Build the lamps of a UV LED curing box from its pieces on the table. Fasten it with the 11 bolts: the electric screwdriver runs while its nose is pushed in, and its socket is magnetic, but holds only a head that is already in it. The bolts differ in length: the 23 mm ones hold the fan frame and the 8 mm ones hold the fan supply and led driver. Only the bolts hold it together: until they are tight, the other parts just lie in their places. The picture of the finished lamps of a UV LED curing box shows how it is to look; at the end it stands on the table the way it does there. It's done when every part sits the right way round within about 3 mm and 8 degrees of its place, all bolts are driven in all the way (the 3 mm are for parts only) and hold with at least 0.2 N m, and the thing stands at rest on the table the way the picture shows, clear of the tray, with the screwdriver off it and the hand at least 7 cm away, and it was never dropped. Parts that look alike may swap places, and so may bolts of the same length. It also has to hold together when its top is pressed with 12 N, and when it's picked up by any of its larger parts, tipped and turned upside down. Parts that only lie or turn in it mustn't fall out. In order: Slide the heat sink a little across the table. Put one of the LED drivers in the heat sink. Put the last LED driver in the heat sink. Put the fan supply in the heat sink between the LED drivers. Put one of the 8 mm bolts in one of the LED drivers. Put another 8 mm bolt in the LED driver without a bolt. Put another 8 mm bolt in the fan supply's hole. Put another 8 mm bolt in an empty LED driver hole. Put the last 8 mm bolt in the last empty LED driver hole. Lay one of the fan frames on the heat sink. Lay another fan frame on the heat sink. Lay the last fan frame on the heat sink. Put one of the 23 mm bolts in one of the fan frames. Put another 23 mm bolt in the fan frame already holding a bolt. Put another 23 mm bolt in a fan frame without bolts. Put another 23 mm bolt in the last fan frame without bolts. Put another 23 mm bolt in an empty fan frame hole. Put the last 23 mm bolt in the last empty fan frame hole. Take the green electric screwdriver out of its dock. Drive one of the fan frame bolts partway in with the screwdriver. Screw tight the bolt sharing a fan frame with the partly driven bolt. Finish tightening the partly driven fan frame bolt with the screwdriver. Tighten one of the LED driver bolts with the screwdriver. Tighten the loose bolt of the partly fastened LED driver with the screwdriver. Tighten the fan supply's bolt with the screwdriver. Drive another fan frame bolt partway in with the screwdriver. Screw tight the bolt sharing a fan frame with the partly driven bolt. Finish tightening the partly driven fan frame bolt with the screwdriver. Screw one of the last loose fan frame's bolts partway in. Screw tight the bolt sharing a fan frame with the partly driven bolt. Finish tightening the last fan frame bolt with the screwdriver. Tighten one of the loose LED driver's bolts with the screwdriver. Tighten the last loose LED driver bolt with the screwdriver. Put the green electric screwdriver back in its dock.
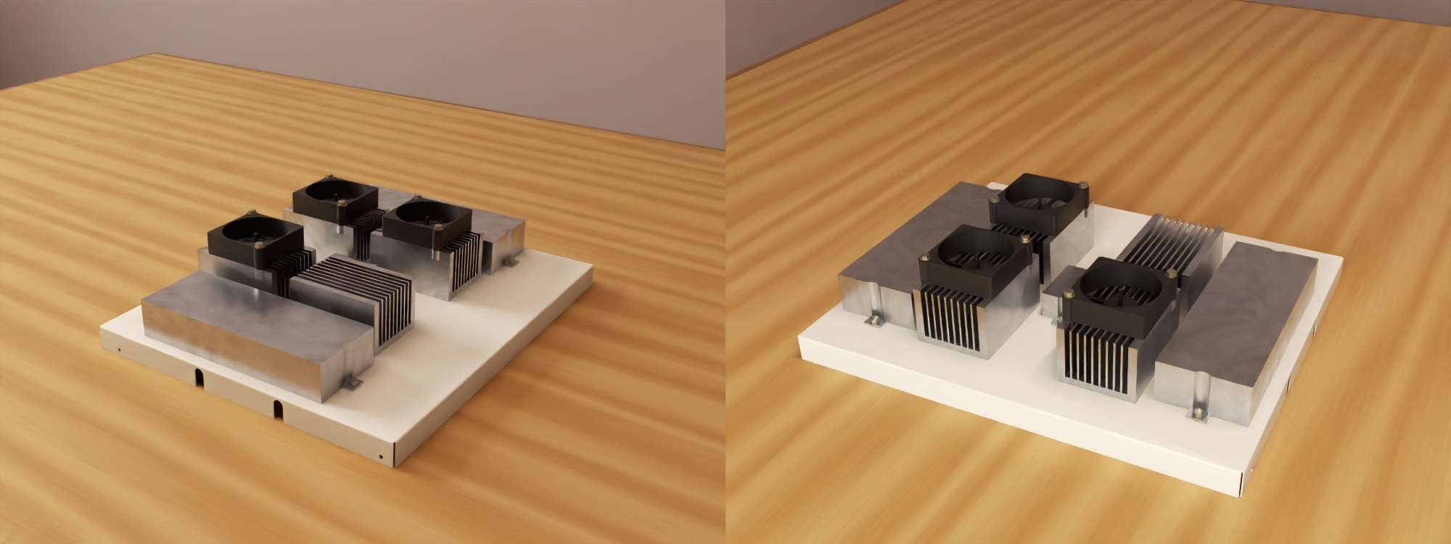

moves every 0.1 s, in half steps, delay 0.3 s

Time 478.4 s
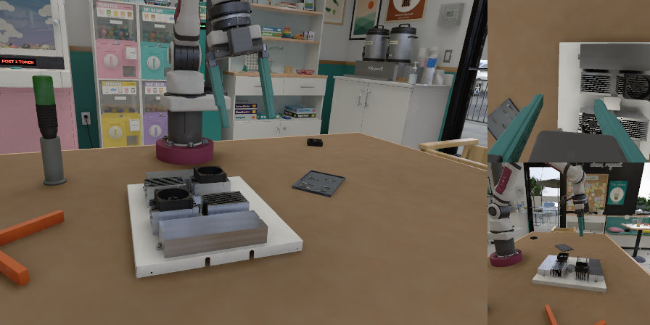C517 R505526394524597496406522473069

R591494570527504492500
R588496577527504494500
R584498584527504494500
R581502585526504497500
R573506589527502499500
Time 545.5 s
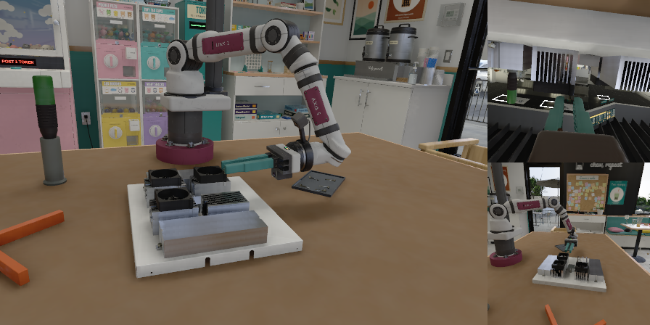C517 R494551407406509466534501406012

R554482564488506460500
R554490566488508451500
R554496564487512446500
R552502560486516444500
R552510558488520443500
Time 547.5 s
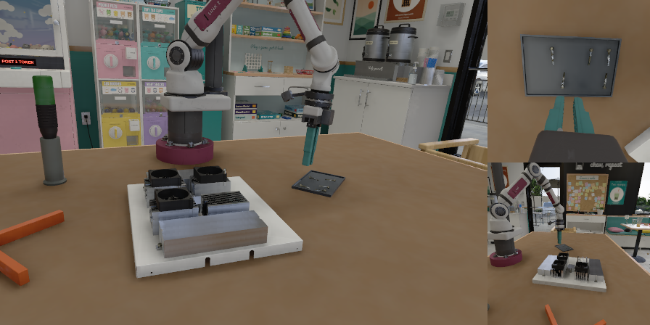C517 R545566456497600498444497417012

hold
hold
hold
hold
hold
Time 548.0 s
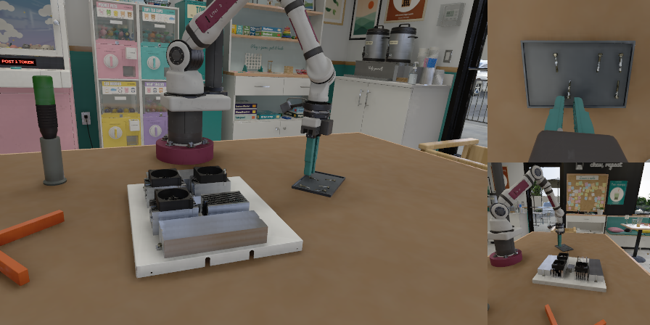C517 R546570456500600500443500418012

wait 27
R500504500
R500508500500502500500
R500510500
R498510501
R498510501
R500508500
R500506500
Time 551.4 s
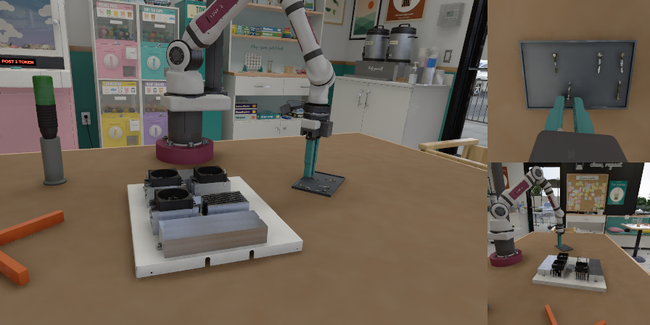C517 R546572456500600500443500418012

R501504502
hold
R500504500
R500504500500500500488
hold
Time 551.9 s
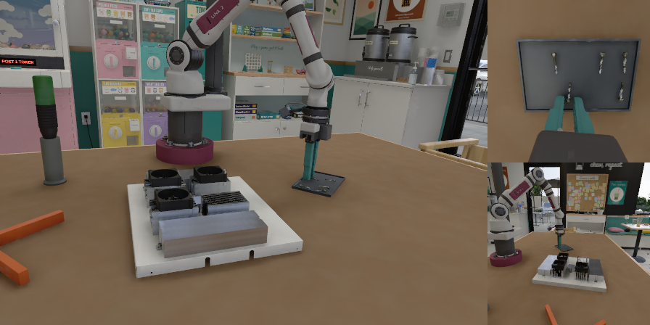C517 R545574457500600500442500418012

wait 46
R498502501
R498488499
R493470498499498502500
R478452488497496511500
R458442477492492523500
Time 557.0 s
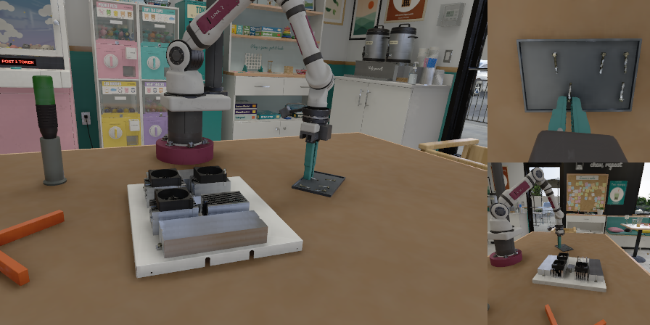C517 R546574457500600500442500418006

R438440466490488536500
R424444459488484545500
R418450455492482550500
R420456452493482554500
R420460452498482557500
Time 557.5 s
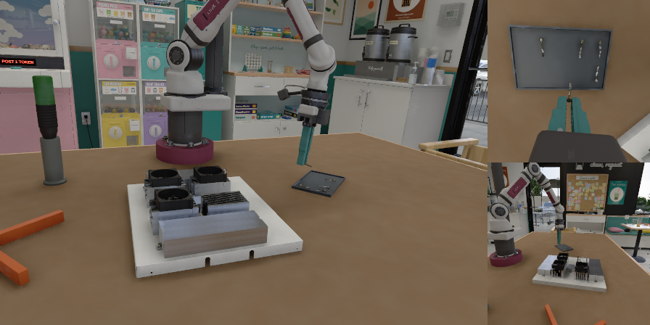C517 R538562453487599495448489415006

R420460454500482558500
R418462455506482557500
R418462455508484558500
R416464453513486559500
R416466453517486558500
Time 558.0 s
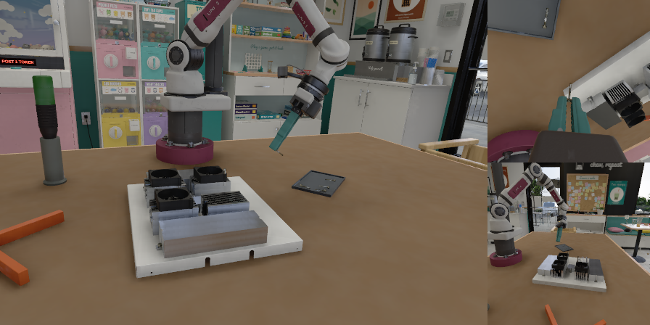C517 R517550441446583487472468409006

R419470450520488557500
R423474449522490556500
R427482448524494554500
R430492451524494549500
R437502454523496543500
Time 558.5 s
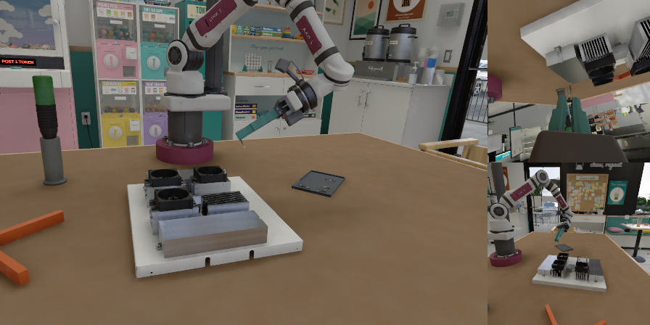C517 R497541429415551487499474403006

R448512457519498536500
R463526467513498525500
R479536479509498516500
R491532490
R497524497
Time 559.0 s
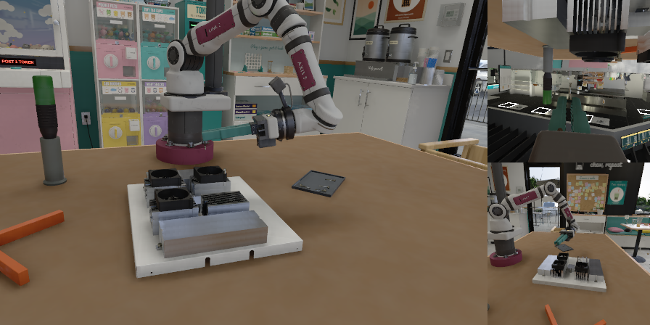C517 R480539416402516492508496400006

R500514500
R500506500500500500500
hold
hold
hold
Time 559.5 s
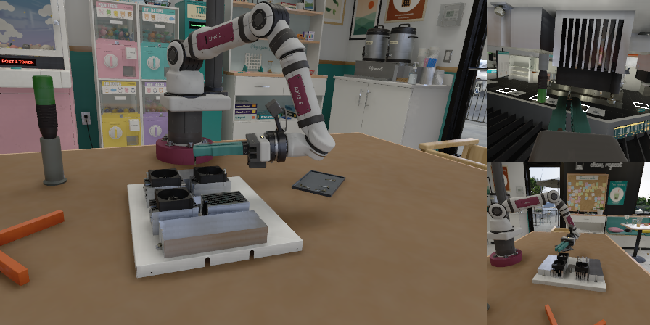C517 R478546413401509492509500400006

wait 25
R500502500
R500504500
R500504500
hold
R500502500
R502502499
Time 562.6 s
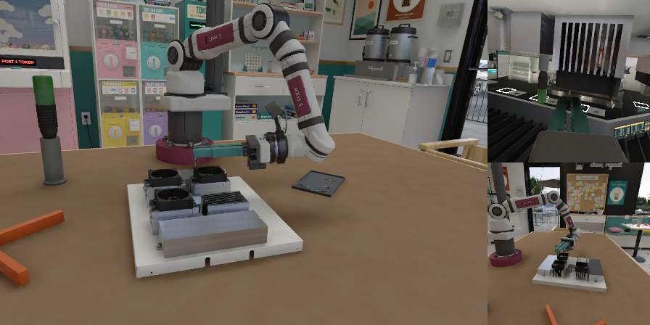C517 R478547413401509492508500400006

R502504501
hold
R500502500
R500502500
hold
R500502500
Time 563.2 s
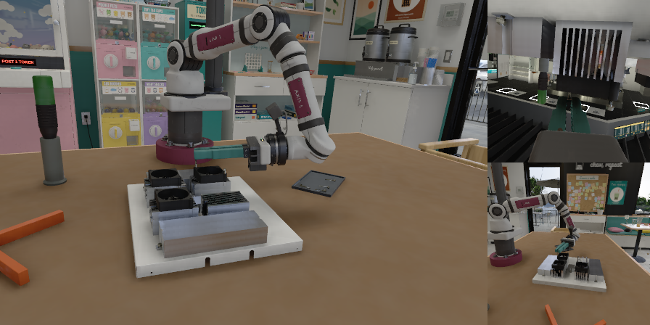C517 R478547413401509492508500400006

R500504500
R500504500
R499504498
R499504498
R498506501
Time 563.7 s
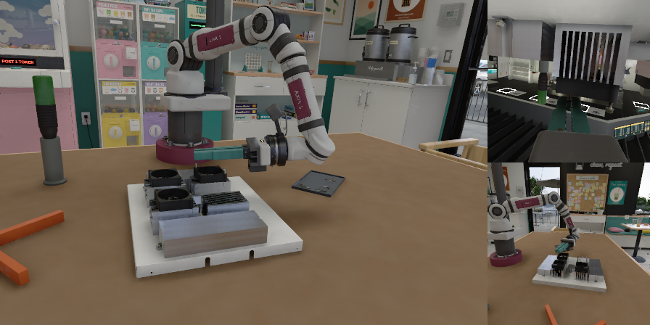C517 R478548414401509492508500400006

R498508501
R500508500
R500508500
R500508500
R500506500
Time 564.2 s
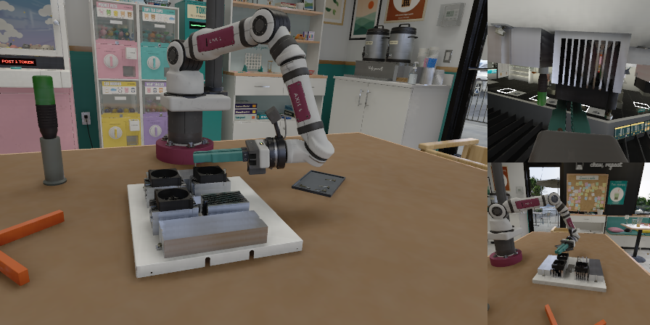C517 R478549413401509492508500400006

R500504500
R500504500
R501504502
R501504502
hold
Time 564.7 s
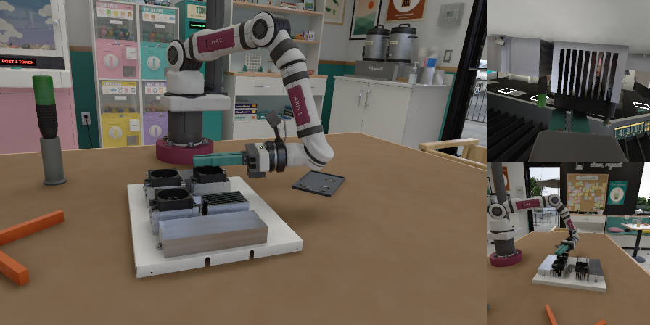C517 R478551413401509492508500400006

R500500500500500500500
hold
hold
hold
hold
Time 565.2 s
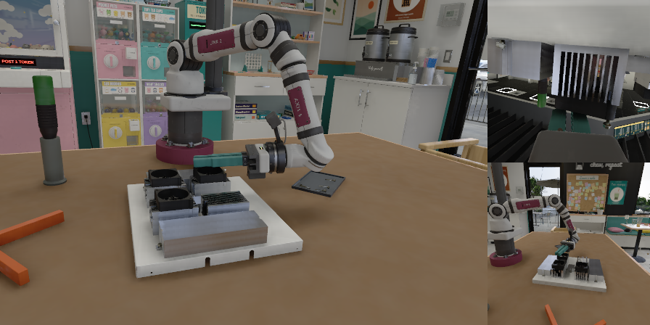C517 R478552414401508491509500400006

hold
hold
hold
hold
hold
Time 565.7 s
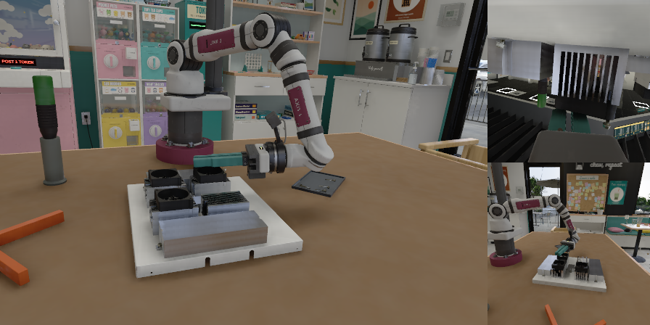C517 R478552414401508491509500400006

hold
hold
hold
hold
hold
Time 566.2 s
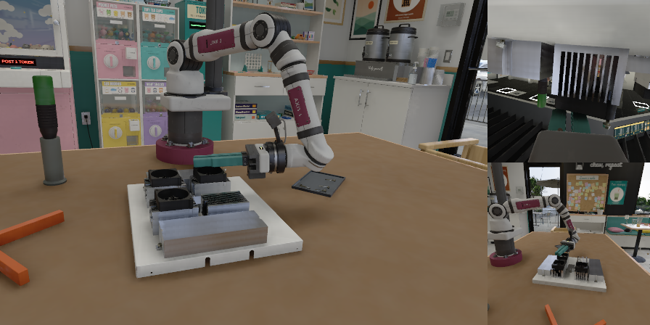C517 R478552414401508491509500400006

hold
hold
hold
hold
hold
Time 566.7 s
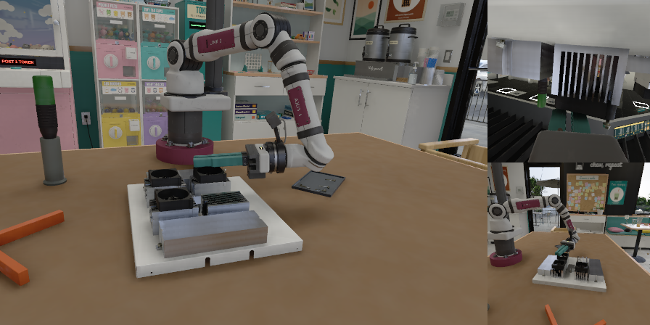C517 R478552414401508491509500400006

hold
hold
hold
hold
hold
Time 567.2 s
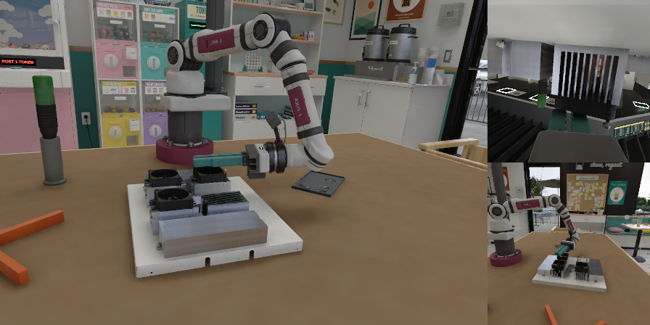C517 R478552414401508491509500400006

hold
hold
hold
hold
hold
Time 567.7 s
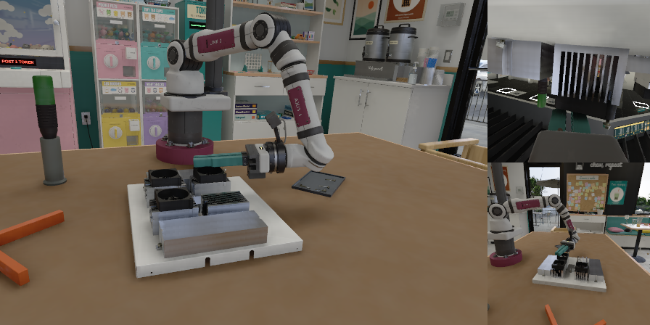C517 R478552414401508491509500400006

hold
R500498500
hold
hold
R502500499
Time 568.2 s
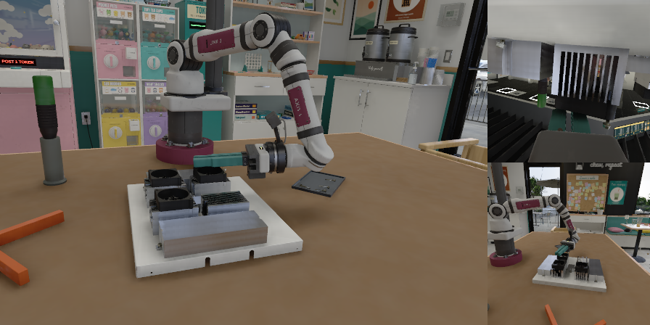C517 R478552414401508491509500400006

hold
R500502500
hold
R500504500
hold
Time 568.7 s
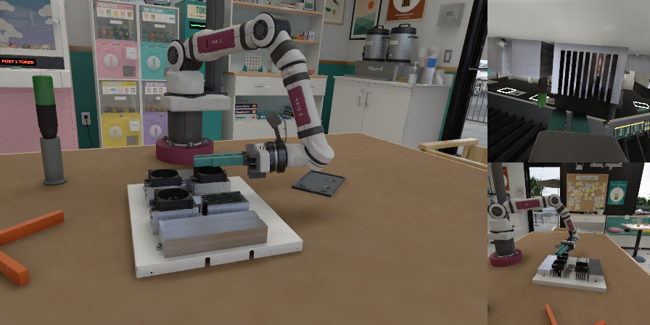C517 R478551414401508492509500400006

hold
hold
hold
hold
hold
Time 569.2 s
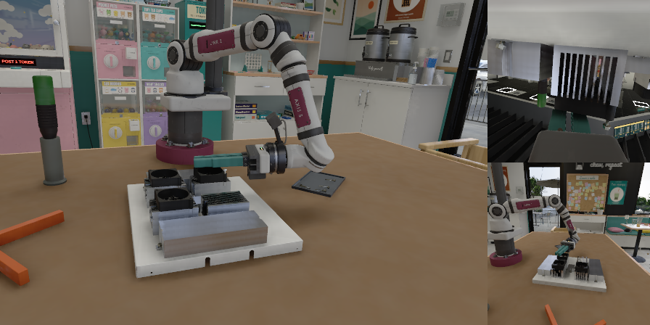C517 R478552413401508491509500400006

hold
hold
hold
hold
hold
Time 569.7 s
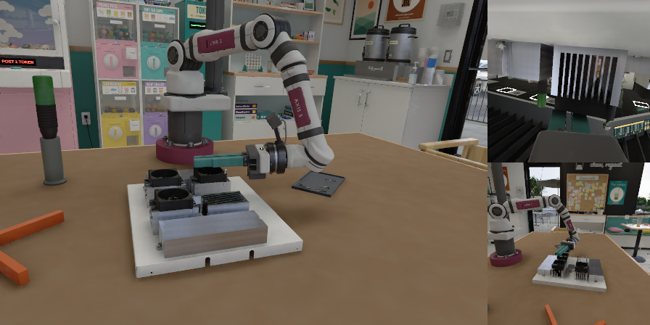C517 R478552413401508491509500400006

hold
hold
hold
hold
hold
